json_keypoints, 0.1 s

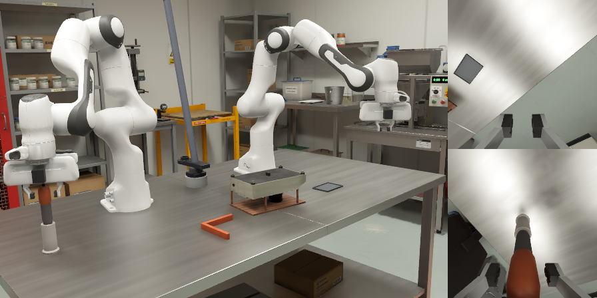R 256 -744 938, 1 -1 -100, 50 87 0, 56. L 599 535 1010, 0 0 -100, 71 71 0, 24. Camera 1542 -1150 1297, -75 64 -19, 65 76 -3
{"right": {"points": [254.7, -743.1, 1057.9, 237.2, -777.0, 937.9, 275.2, -711.0, 937.9]}, "left": {"points": [599.1, 535.6, 1130.3, 614.7, 550.6, 1010.3, 583.9, 519.7, 1010.3]}}

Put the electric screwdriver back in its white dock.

{"right": {"points": [255.9, -743.4, 1074.7, 238.4, -777.3, 954.7, 276.4, -711.2, 954.7]}, "left": {"points": [599.2, 535.5, 1130.4, 614.8, 550.6, 1010.3, 583.9, 519.7, 1010.4]}}
